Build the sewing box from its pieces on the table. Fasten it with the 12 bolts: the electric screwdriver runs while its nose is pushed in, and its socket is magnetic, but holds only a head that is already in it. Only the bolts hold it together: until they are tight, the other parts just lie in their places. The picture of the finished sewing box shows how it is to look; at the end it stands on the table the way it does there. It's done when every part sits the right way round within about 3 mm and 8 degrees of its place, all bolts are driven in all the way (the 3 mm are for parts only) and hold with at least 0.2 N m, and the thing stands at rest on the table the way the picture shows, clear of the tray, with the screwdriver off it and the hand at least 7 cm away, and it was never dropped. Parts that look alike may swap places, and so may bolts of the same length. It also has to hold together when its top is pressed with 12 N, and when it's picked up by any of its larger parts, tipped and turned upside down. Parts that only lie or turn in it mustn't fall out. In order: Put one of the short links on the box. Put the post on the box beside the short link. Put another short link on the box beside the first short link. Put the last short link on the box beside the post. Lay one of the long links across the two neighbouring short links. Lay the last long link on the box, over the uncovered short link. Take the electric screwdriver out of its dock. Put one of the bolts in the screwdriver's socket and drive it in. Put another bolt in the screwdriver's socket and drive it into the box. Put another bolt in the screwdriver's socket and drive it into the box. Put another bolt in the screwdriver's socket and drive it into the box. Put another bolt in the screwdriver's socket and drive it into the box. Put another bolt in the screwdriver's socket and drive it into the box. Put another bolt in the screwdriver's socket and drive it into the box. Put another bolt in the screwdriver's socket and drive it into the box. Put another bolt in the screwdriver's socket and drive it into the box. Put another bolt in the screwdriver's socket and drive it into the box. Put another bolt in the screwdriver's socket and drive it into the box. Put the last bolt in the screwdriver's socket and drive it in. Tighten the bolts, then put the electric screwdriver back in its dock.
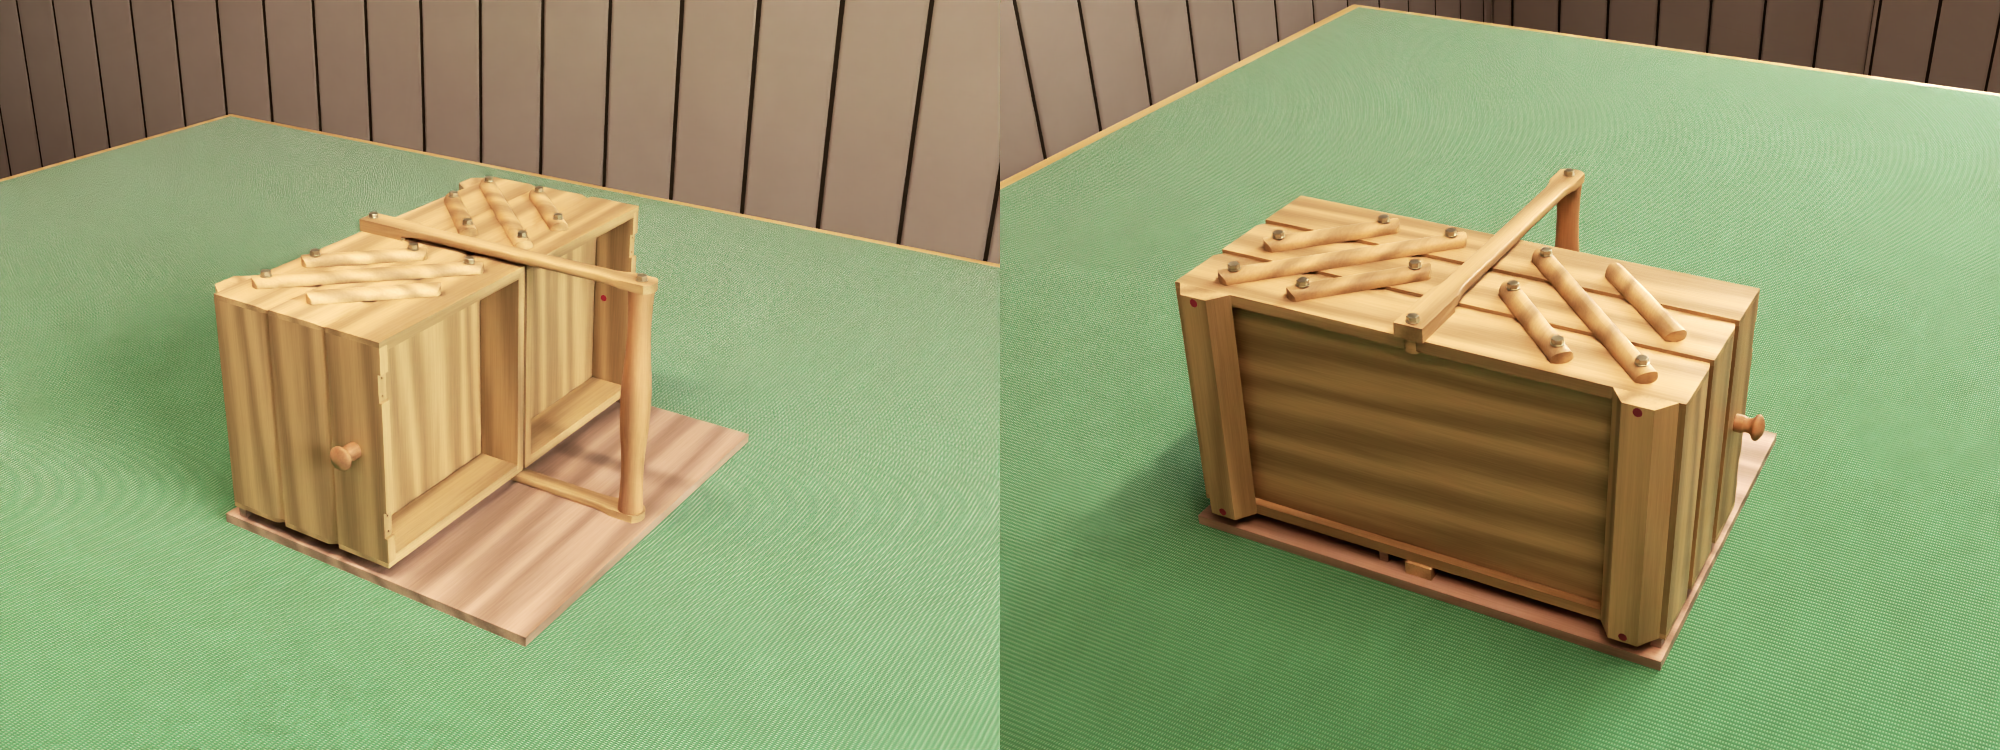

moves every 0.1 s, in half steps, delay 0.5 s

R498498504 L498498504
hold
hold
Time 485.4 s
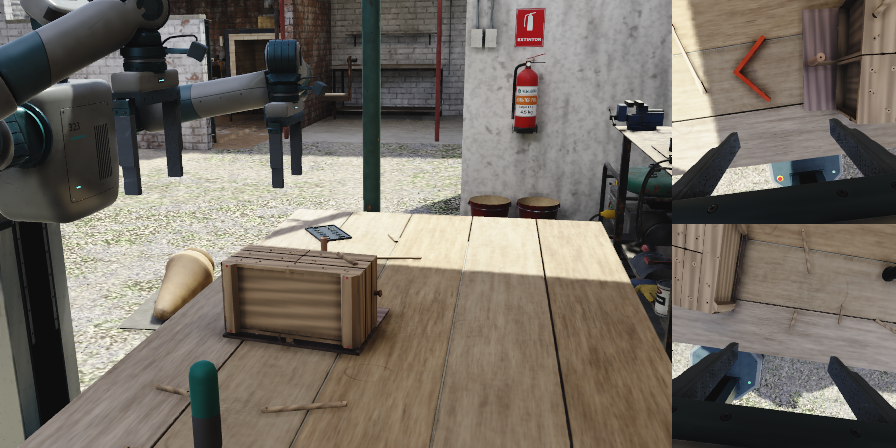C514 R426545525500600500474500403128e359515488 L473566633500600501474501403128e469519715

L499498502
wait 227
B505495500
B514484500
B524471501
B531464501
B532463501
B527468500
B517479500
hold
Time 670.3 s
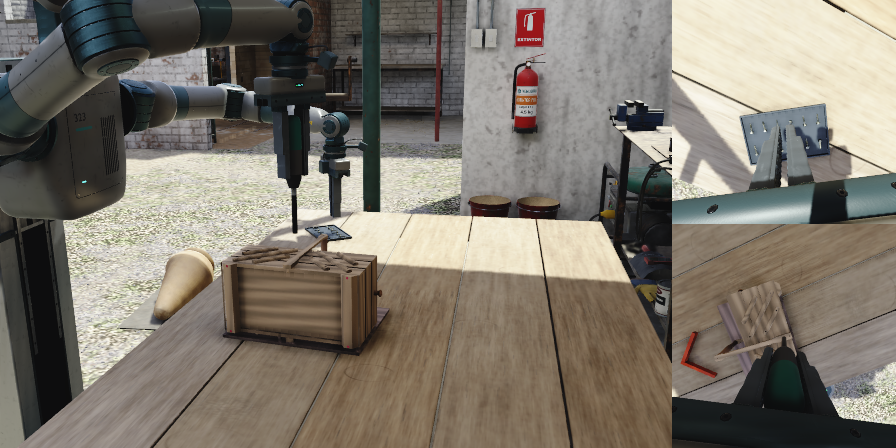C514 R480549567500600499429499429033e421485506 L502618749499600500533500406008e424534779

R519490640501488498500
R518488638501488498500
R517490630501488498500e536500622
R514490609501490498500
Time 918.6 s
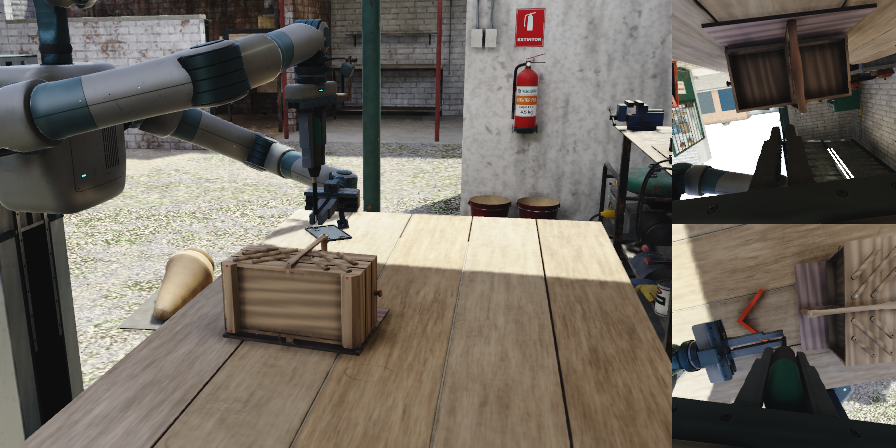C514 R488556623500600500443501418033e447502549 L489587626474507404596500474007e447568750

R460500363e451508381 L494534637567480555500
R461500365 L492534645569474556500e463404562
R461500365 L491534647569468556500
R463504375 L491534647570462554500
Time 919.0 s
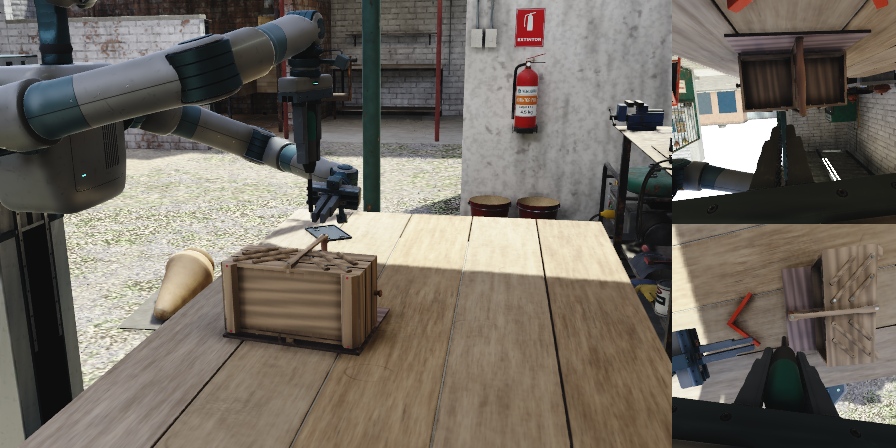C514 R484553609501600501443501418033e443501535 L489589637474517405596515477007e444561757

R470516401 L491534647569458551500
R480526432 L492534649568454548500
L493532652568450544500
R495510487 L493532652565446540500
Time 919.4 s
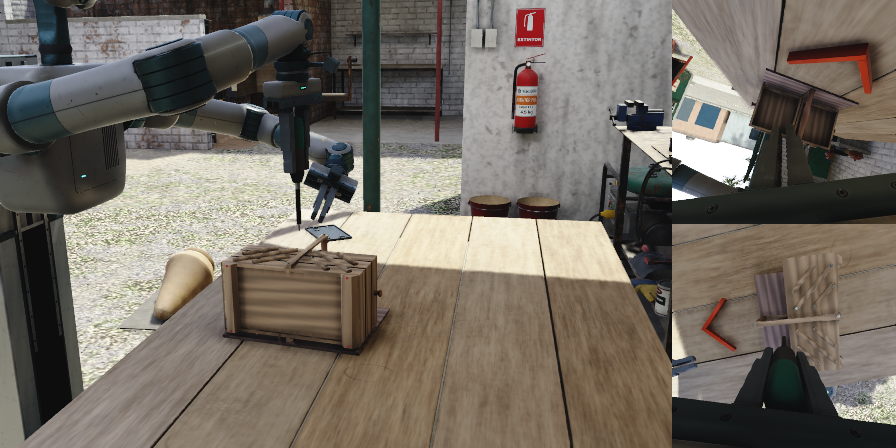C514 R478553587501600501443501418033e434502515 L489595660477544413587549501007e438545768

L493530652565440536500
R497498496 L494528650563436531500
L494526650563434526500
L494526650562432523500
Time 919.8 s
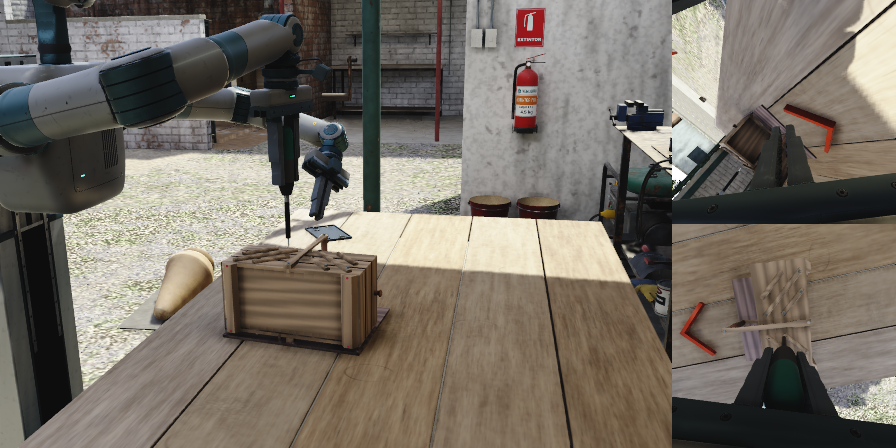C514 R475557574500600501443501418033e428506504 L488601684481568429566562542007e430535775

L495526653560428518500
L495528653558426513500
L495528653557424506500
L494536646553428501500
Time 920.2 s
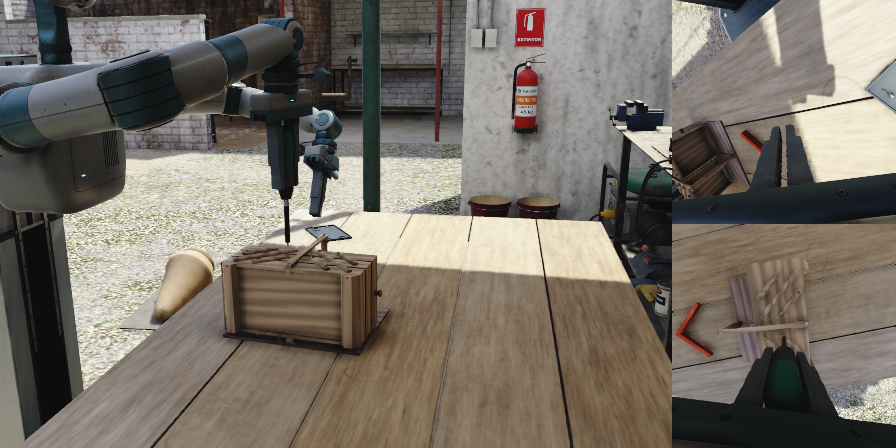C514 R475557574500600500443500418033e428506504 L487606708487586451534550580007e421530780

L494556626546436498500
R496496498 L494574599536450495500
L496582563524468496500
L498570532
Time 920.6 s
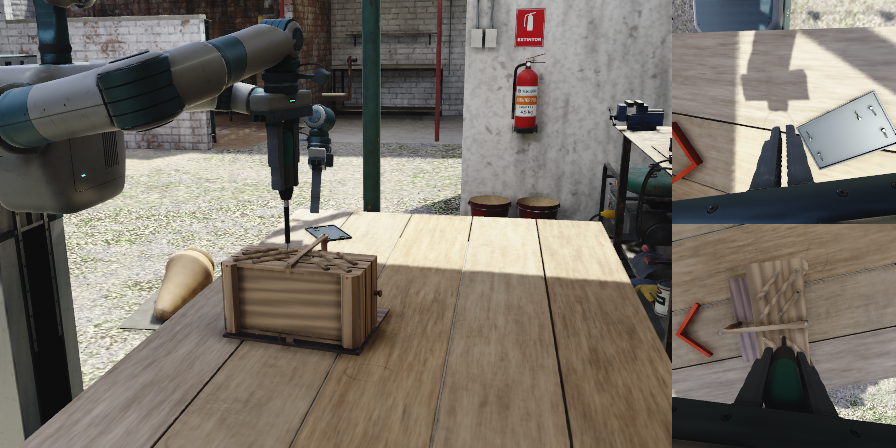C514 R475557574500600500443500418033e428506504 L486611736495598481488518598007e415528783

L498546513
L498520504503498499500
hold
L496498498
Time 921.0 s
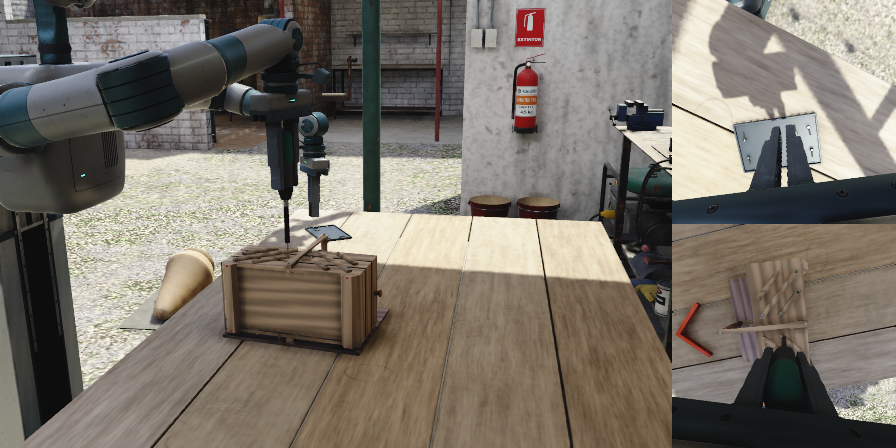C514 R475557574500600500443500418033e428506504 L486621751499600498463501593007e412528784

hold
hold
hold
hold
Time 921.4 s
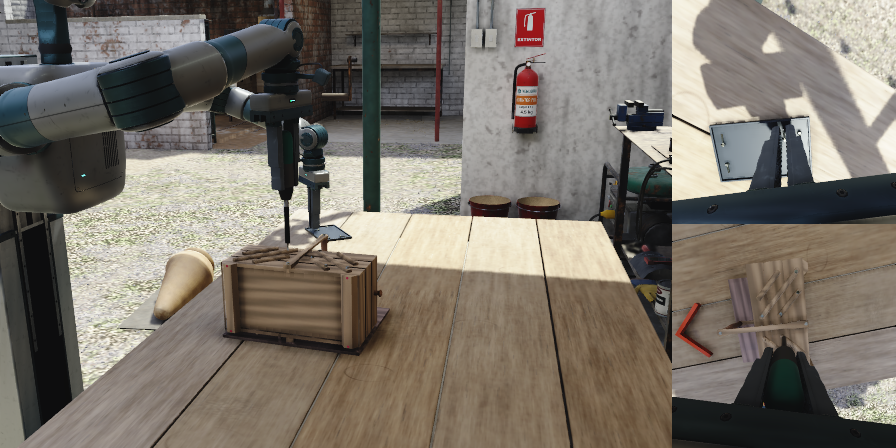C514 R475557574500600500443500418033e428506504 L486627753499600501461499592007e413529784

hold
hold
hold
hold
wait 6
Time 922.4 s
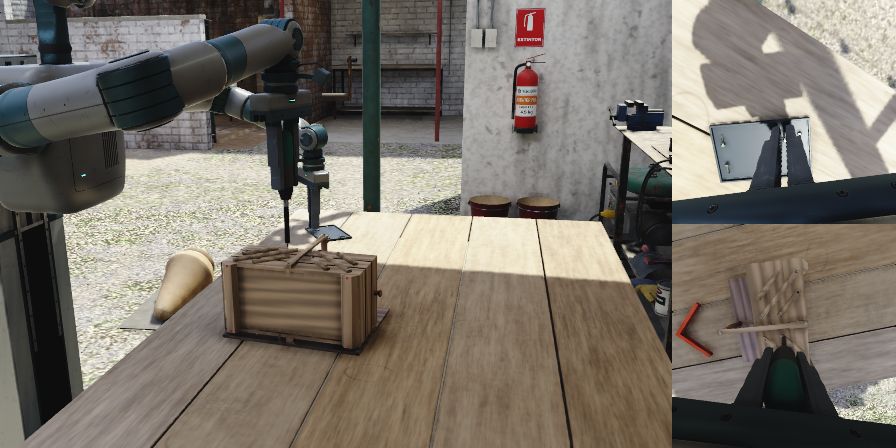C514 R475557574500600500443500418033e428506504 L486627753499600501461499592007e413529784

hold
hold
hold
hold
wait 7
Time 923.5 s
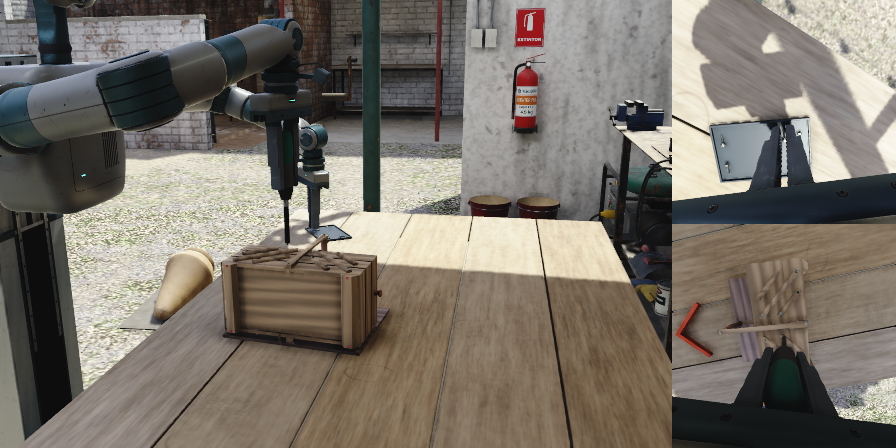C514 R475557574500600500443500418033e428506504 L486627753499600501461499592007e413529784

hold
hold
hold
hold
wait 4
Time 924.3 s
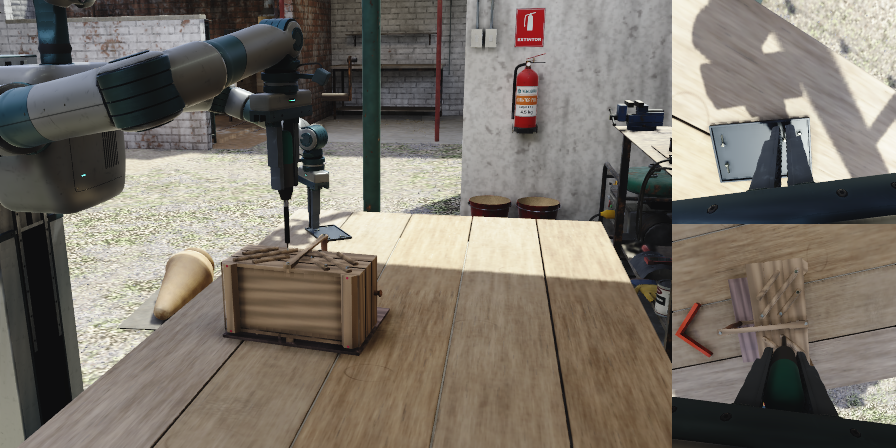C514 R475557574500600500443500418033e428506504 L486627753499600501461499592007e413529784

hold
hold
hold
hold
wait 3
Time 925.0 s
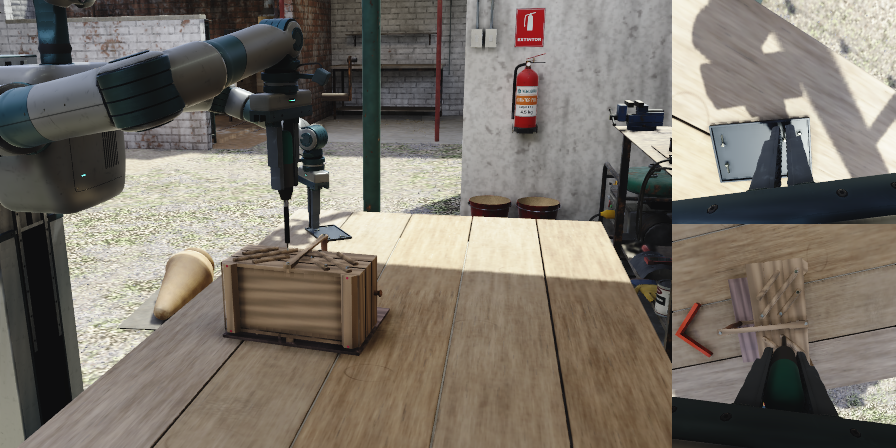C514 R475557574500600500443500418033e428506504 L486627753499600501461499592007e413529784

hold
hold
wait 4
R496500500 L498500499500504500500
R492504503 L498502499498508499500
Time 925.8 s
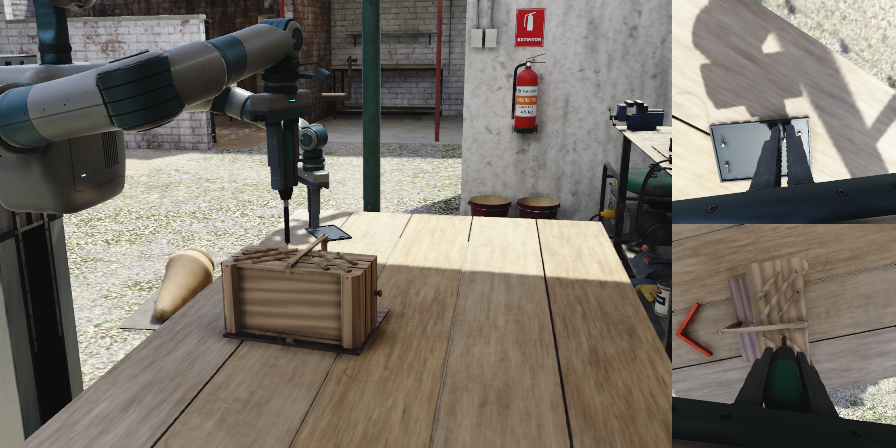C514 R475557574500600500443500418033e428506504 L486627753499600501461499592007e413529784

R489508504 L498510499
R489508504 L498516499499506497500
R490504502 L498516499
hold
R496498500
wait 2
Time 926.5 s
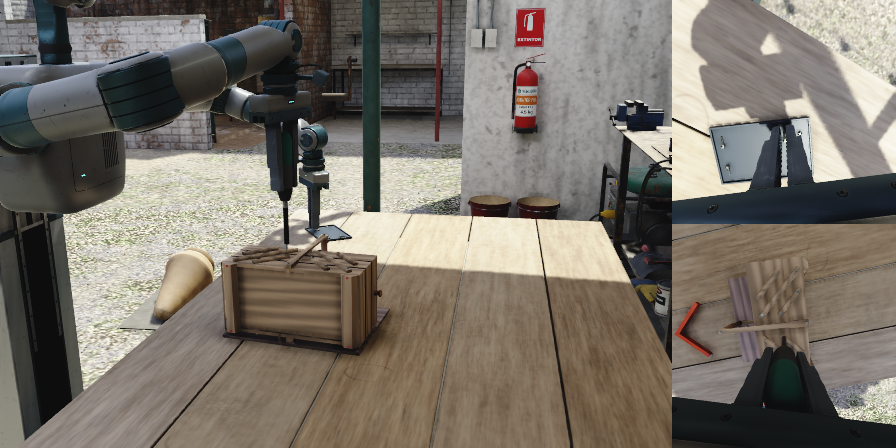C514 R474559574500600500443500418033e428507504 L486629753500600500464500593007e413529784

hold
hold
hold
hold
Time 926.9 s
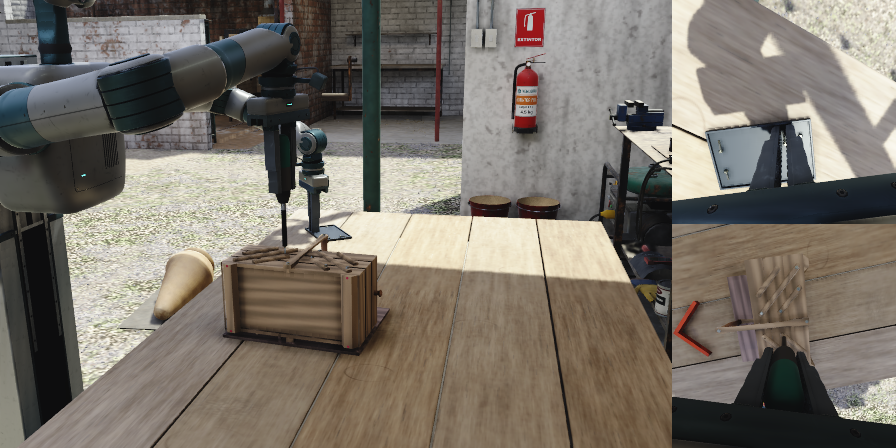C514 R473559574500600500443500418033e428507504 L486630753500600500465500594007e413530783

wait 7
R496498498
R496500498
R498504499
R497506501
R497506501
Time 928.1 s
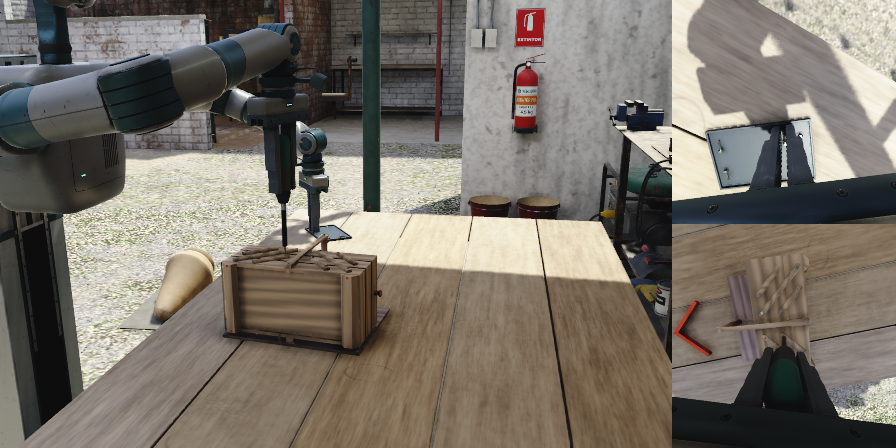C514 R473559575500600500443500418033e428507504 L486630753500600500465500594007e413530783

R496504498
R497502496
R497502496
R498502499
R498504499
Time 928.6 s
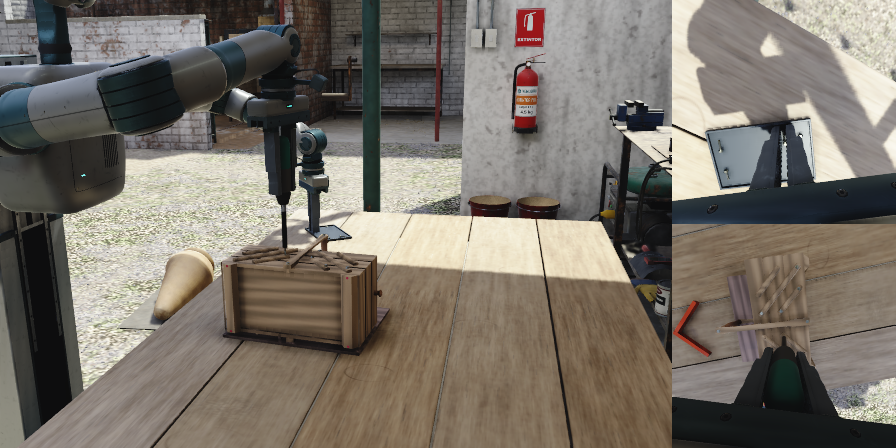C514 R473560575500600500443500418033e428508504 L486630753500600500465500594007e413530783

R498504499
R496504498
R496502498
hold
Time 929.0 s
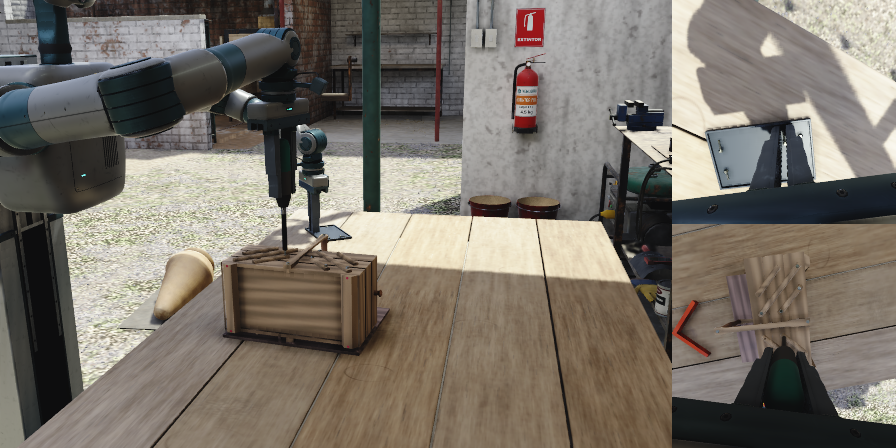C514 R473562575500600500443500418033e428509503 L486630753500600500465500594007e413530783

hold
hold
hold
hold
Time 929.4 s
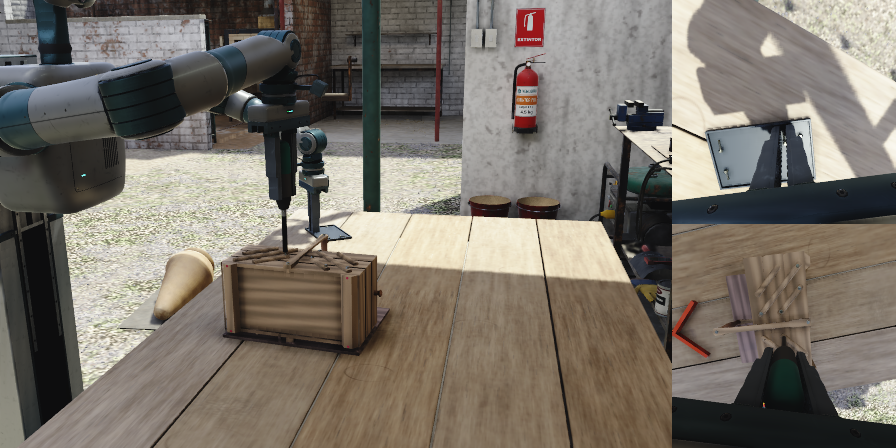C514 R473562575500600500443500418033e428509503 L486630753500600500465500594007e413530783

Re511540505
hold
hold
hold
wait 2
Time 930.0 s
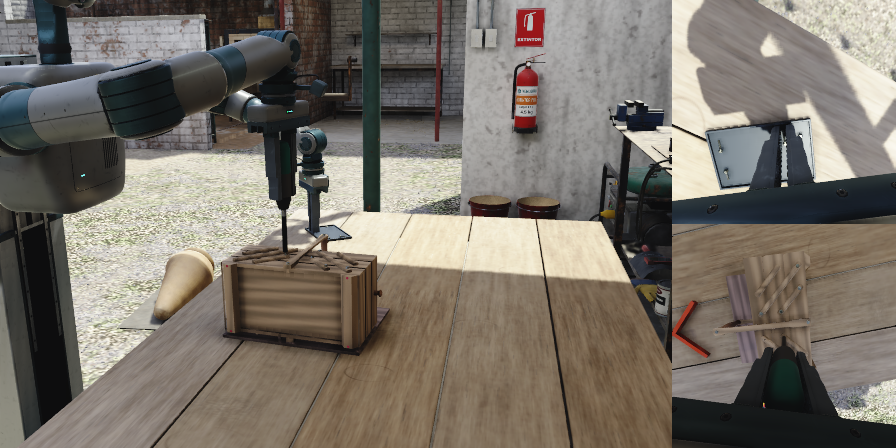C514 R473562575500600500443500418033e428510503 L486630753500600500465500594007e413530783

hold
hold
hold
hold
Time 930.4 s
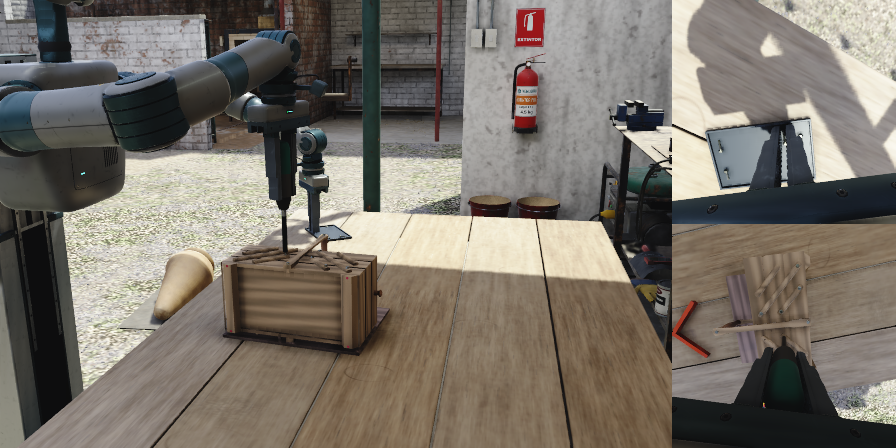C514 R473562575500600500443500418033e429514504 L486630753500600500465500594007e414529783

hold
R496504498
R496506498
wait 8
R498506499e503516504
hold
hold
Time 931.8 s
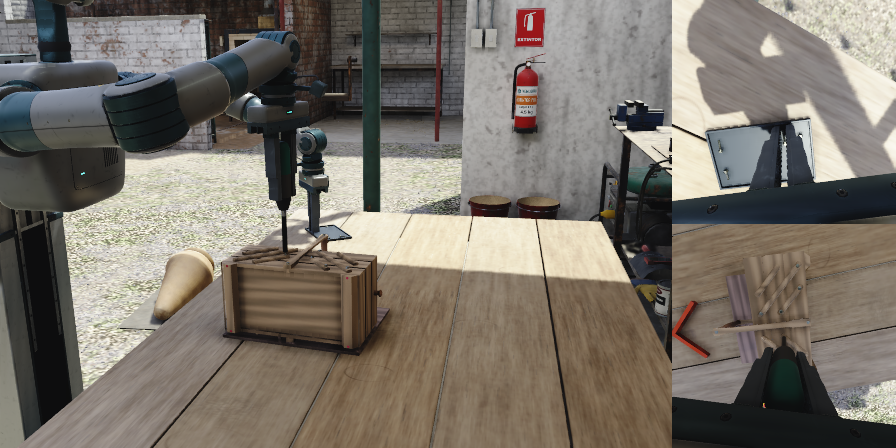C514 R473563575500600500443500418033e429514504 L486630753500600500465500594007e414529783

R496504498
hold
R496506498
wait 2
R498506499
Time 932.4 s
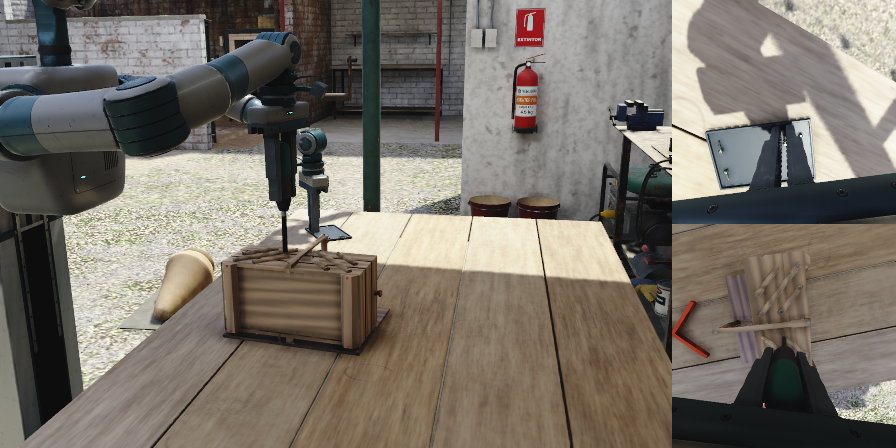C514 R473563575500600500443500418033e429515504 L486630753500600500465500594007e413530784

R498508499
hold
hold
hold
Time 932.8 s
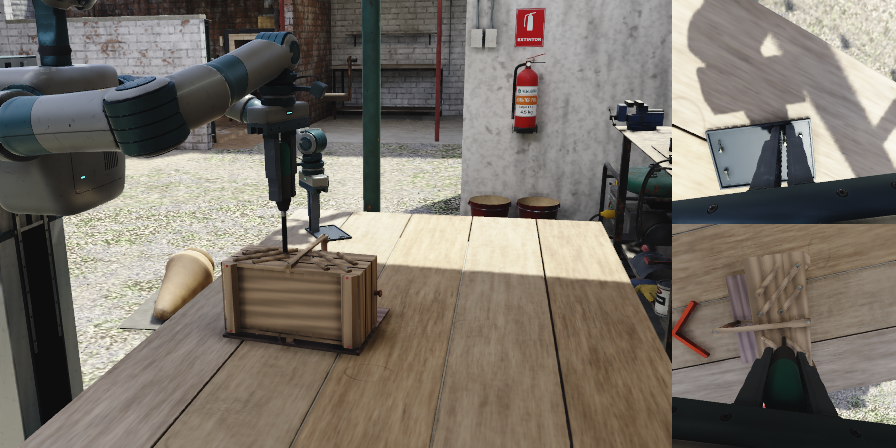C514 R473563575501600500443500418033e429515504 L486630753500600500465500594007e413530784

hold
hold
R496506498
hold
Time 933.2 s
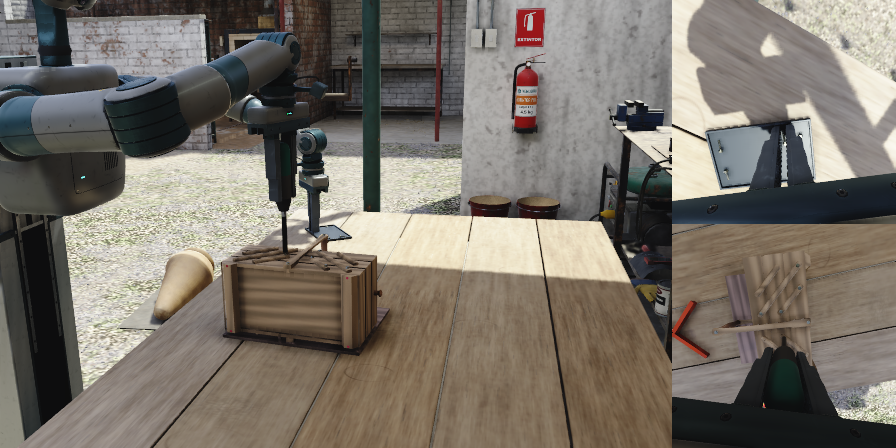C514 R473563575500600500443500418033e429516504 L486630753500600500465500594007e413530784

hold
R496508498
hold
hold
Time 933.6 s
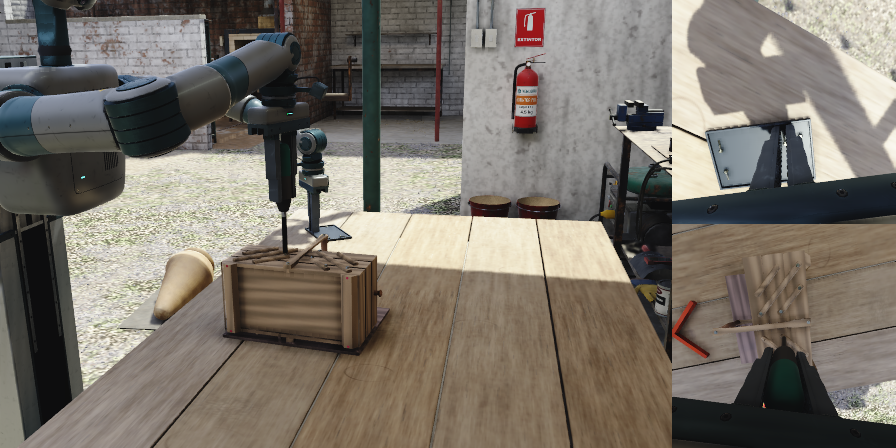C514 R473563575500600500443500418033e429516504 L486630753500600500465500594007e413530784

hold
L497500496
L497500496502500501493
hold
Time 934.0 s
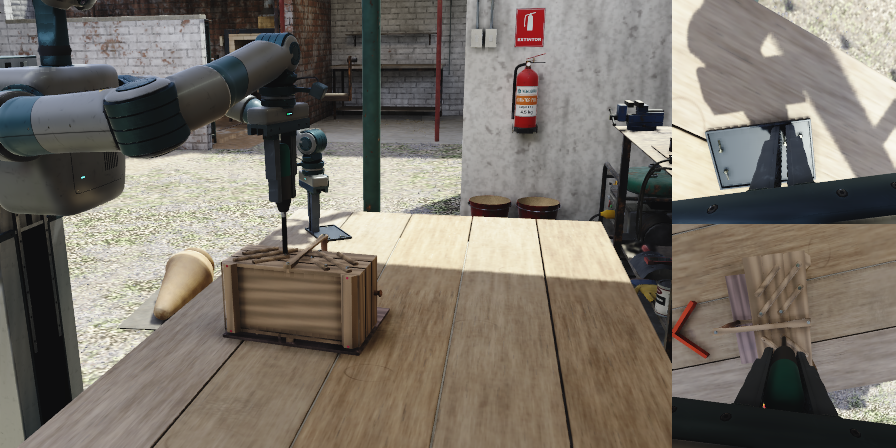C514 R473564575501600500443500418033e429516504 L486630753500600500465500594007e413530784

hold
R498508499
hold
hold
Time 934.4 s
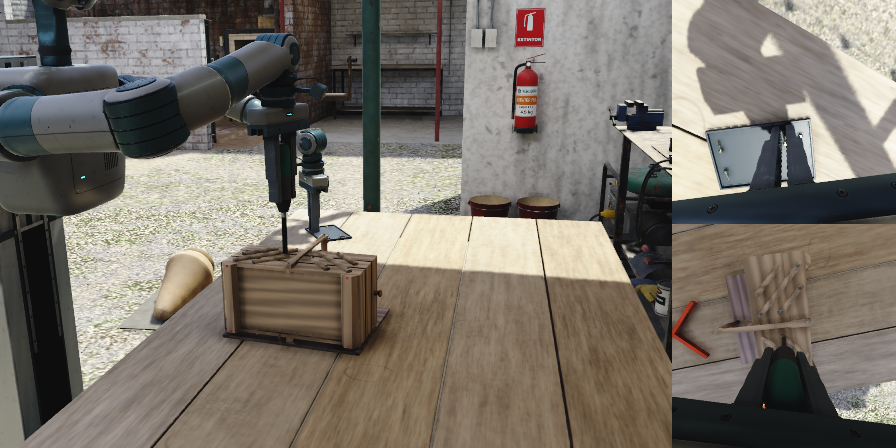C514 R473564575501600500443500418033e429516504 L486630753500600500465500594007e413530784

hold
hold
hold
hold
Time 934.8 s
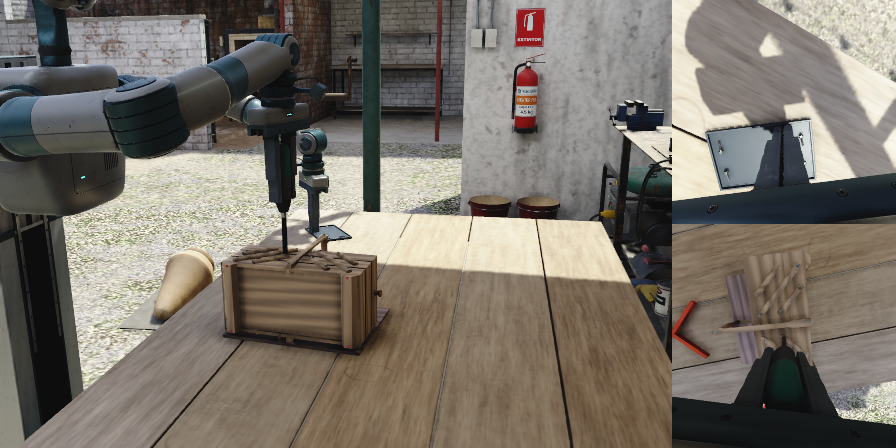C514 R473564575500600500443500418033e429516504 L486630753500600501465499594002e413531783

hold
R496508498
hold
hold
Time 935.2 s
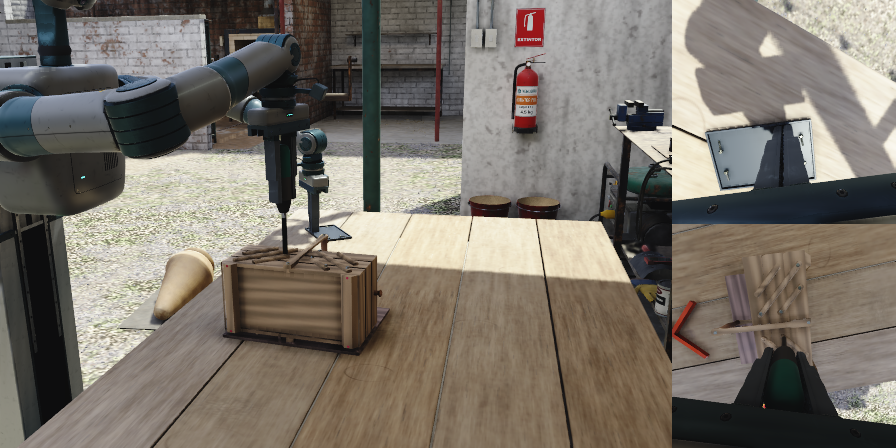C514 R473564575500600500443500418033e429516504 L486630753500600501465499594002e413531783

hold
hold
hold
hold
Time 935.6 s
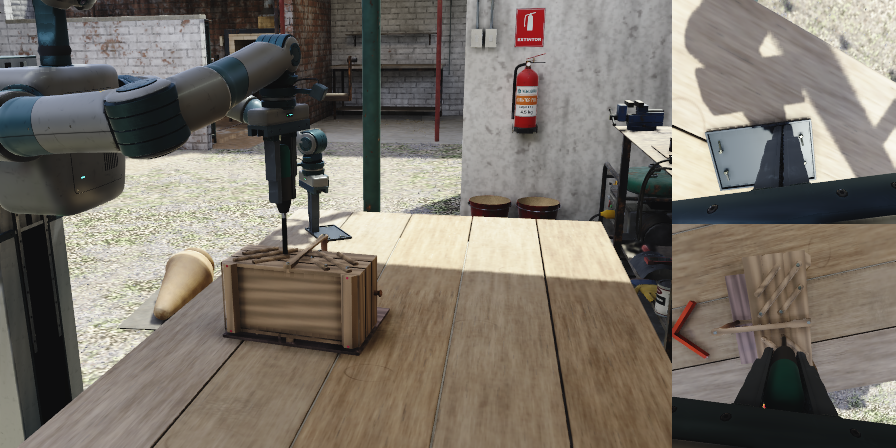C514 R473564575500600500443500418033e429516504 L486630753500600501465499594002e413531783

R498508499
L498494499
L497472496498502499500
L497442492496504500500
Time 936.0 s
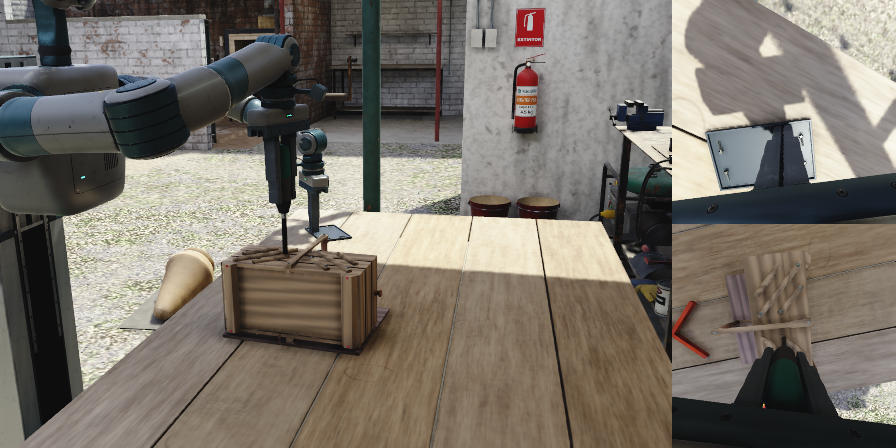C514 R473564575501600500443500418033e429516504 L486630753500600501465499594002e413531783

R496506498 L500410473490512502500
L498394448483524503500
L500402413471542504500
R496508498 L500420385462556504500
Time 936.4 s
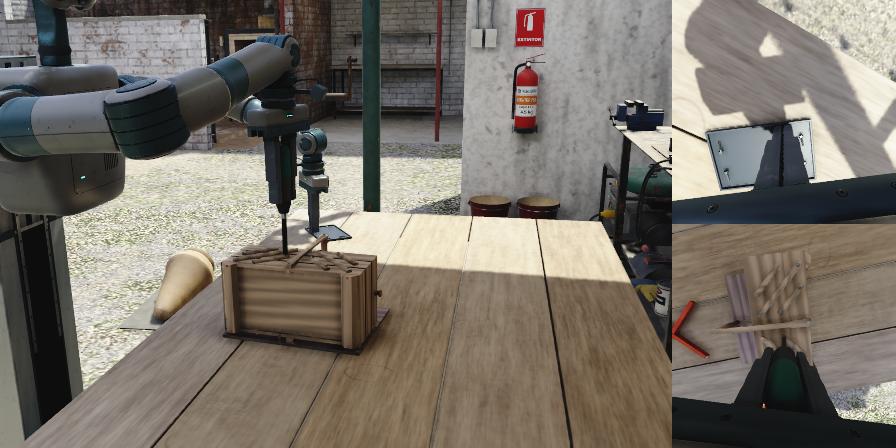C514 R473564575500600500443500418033e429516504 L486630752500600501465499594002e413530784

L505444362453568501500
L505460351448572497500
L504470346444572491500
L502470345443570485500
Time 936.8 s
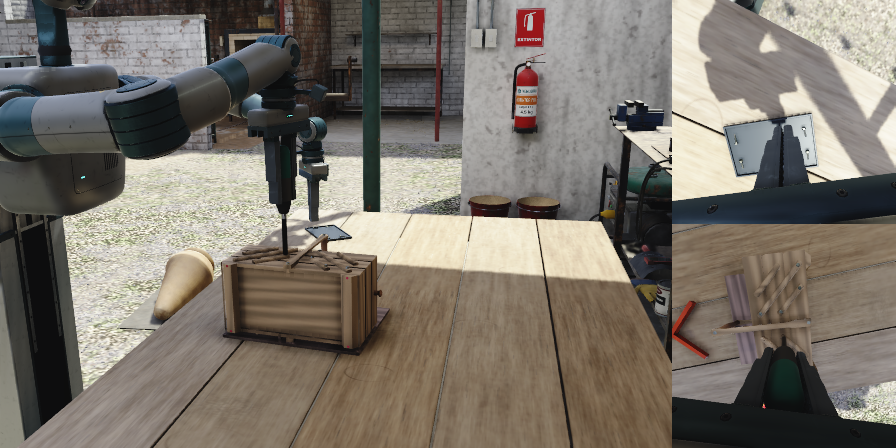C514 R473564575501600500443500418033e429516504 L486617748499600495472505596002e411528784

L503470348441568480500
L503468348438566477500
L505468347436562471500e550526471
R498508499 L504468346436558467500
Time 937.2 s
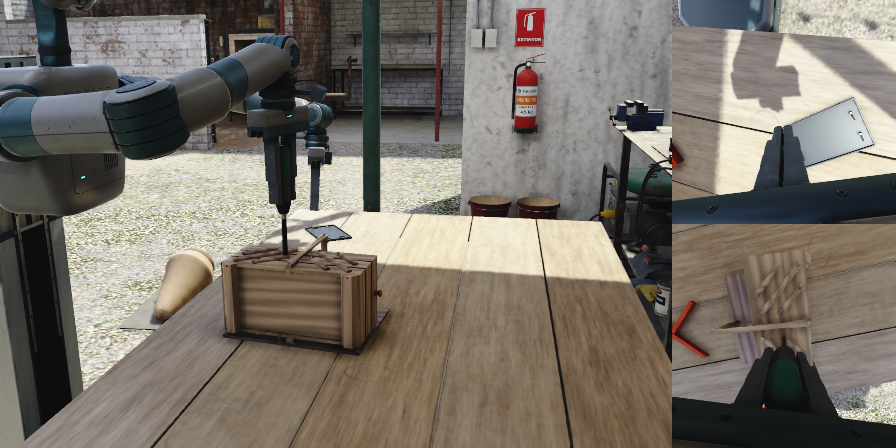C514 R473565575500600500443500418033e429516504 L487607723491594468513533594002e417530782

L505468347436554462500
L504468349436552458500
L504466349433548454500
L504464351432542452500e551562454
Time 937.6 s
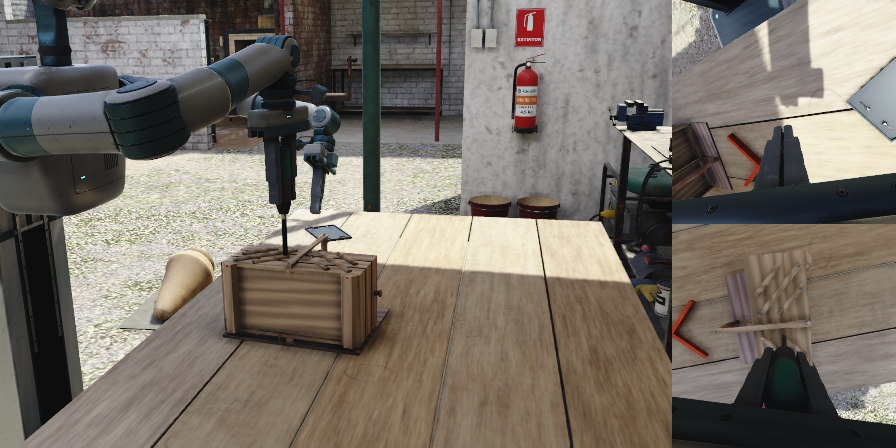C514 R473565575501600500443500418033e429516504 L487603702485583446545554571002e424534778

L505462351431538449500
L505462353432532447500
R496506498 L505462353431528444500
L504464355431522444500
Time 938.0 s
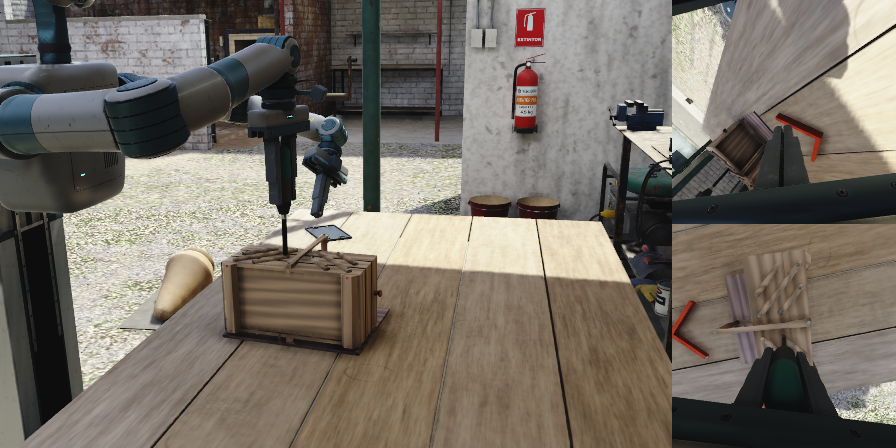C514 R473565575500600500443500418033e429516504 L488598675479560423577559525002e432541772

L504466360435516446500
L500470367443510452500e532598420
L494478388460504467500
L489486412477502480500
